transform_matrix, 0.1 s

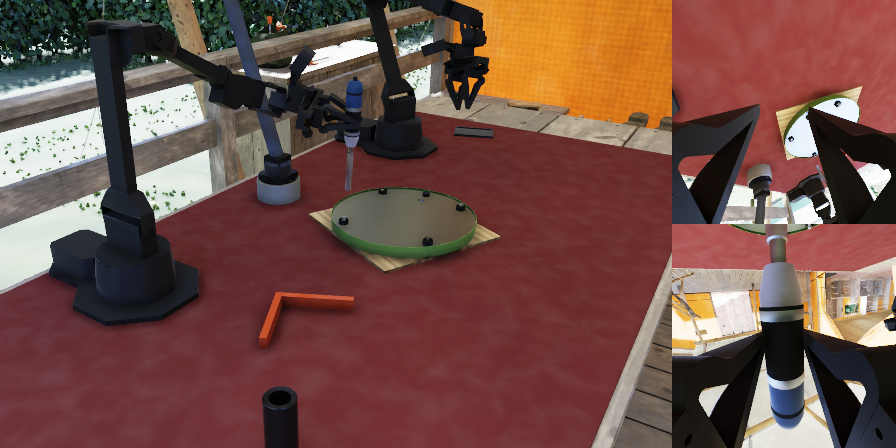R 242 -58 239, 88 43 -20, -43 90 6, 31. L 296 336 190, 12 -33 -94, 76 -58 30, 44. Camera 879 -1085 589, -50 75 -43, 83 55 0
right matrix: -0.205 -0.428 0.881 0.242 -0.033 0.902 0.430 -0.058 -0.978 0.059 -0.199 0.239; gripper: 0.031
left matrix: 0.643 0.756 0.120 0.296 0.744 -0.580 -0.332 0.336 -0.181 0.302 -0.936 0.190; gripper: 0.044

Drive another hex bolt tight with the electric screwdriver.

right matrix: -0.211 -0.409 0.888 0.248 -0.030 0.911 0.412 -0.079 -0.977 0.060 -0.204 0.231; gripper: 0.027
left matrix: 0.644 0.756 0.119 0.296 0.744 -0.581 -0.330 0.336 -0.181 0.301 -0.936 0.190
